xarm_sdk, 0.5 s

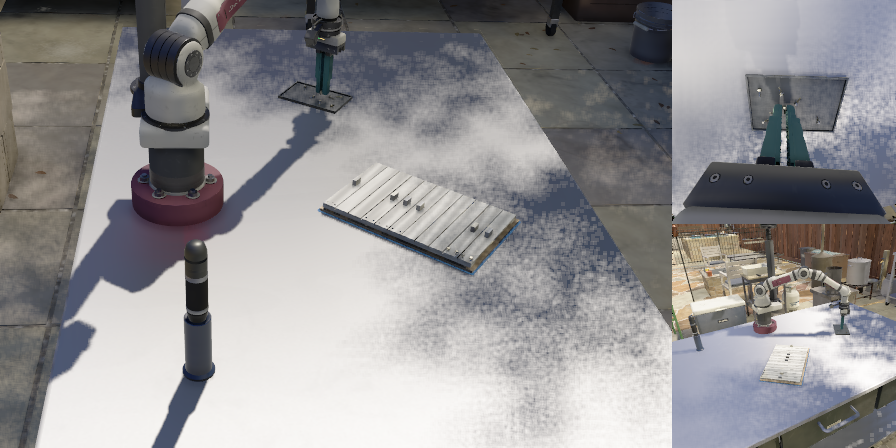R 318 431 31, 0 -1 -100, -81 59 0, 6. Camera 69 -1439 925, 13 82 -56, 99 -12 7
arm.set_servo_cartesian([318.2, 431.4, 30.9, -179.8, -0.4, -126.1])
arm.set_gripper_position(62)

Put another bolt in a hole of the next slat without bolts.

arm.set_servo_cartesian([306.8, 445.5, 16.4, -180.2, 0.1, -125.6])
arm.set_gripper_position(0)
